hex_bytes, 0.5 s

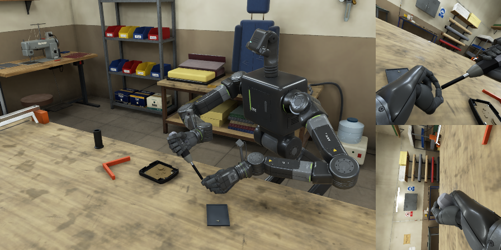R -54 495 1022, -8 -39 -92, -91 41 -9, 0, tips 36 65 102, 20 37 69, 5 35 69, -9 31 66, -21 29 65. L 45 669 1023, -86 42 30, 37 10 92, 0, tips 18 -39 106, 19 -51 108, 6 -45 63, -10 -43 56, -22 -42 51. Base. Camera 734, -1 39 92, 100 2 0

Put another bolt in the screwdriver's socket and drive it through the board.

80E7D97FC800800800FFF800800800800800800800800800800800800800800800800800800800800800FFF800800800800800800800800800800800800800800800800800800
